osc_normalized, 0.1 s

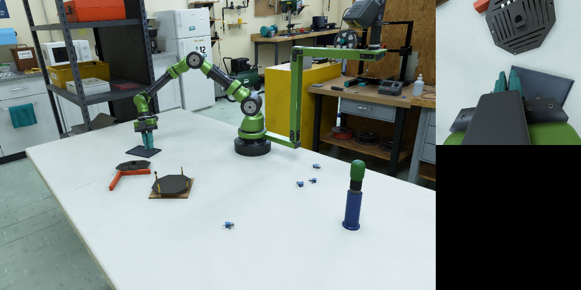R 380 -289 51, 16 35 -92, 68 -72 -16, 11. Camera 946 965 590, -56 -73 -38, -77 63 -6

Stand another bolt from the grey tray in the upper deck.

[-0.061, -0.040, -0.003, 0.005, -0.066, 0.163, 0.76]
